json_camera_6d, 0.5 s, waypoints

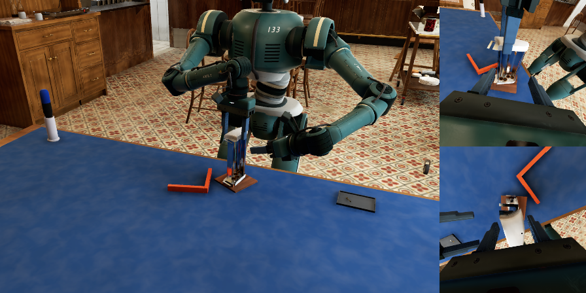R 46 -43 1173, -4 91 42, -84 -26 48, 60. L 134 1 1137, -62 6 78, 75 -26 61, 71. Base. Camera 670, 1 -90 -44
{"right": {"position": [0.046, -0.043, 1.173], "rotation": [-0.542, 0.329, -0.773, -0.839, -0.258, 0.479], "gripper": 0.060}, "left": {"position": [0.134, 0.001, 1.137], "rotation": [-0.242, -0.963, -0.115, 0.748, -0.261, 0.610], "gripper": 0.071}, "base": [0.000, 0.000, 0.000]}

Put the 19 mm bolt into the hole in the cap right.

{"right": {"position": [0.042, -0.088, 1.168], "rotation": [-0.747, 0.436, -0.503, -0.593, -0.095, 0.799], "gripper": 0.100}, "left": {"position": [0.309, 0.048, 1.136], "rotation": [-0.385, -0.850, 0.359, 0.831, -0.149, 0.537], "gripper": 0.031}, "base": [0.000, 0.000, 0.000]}
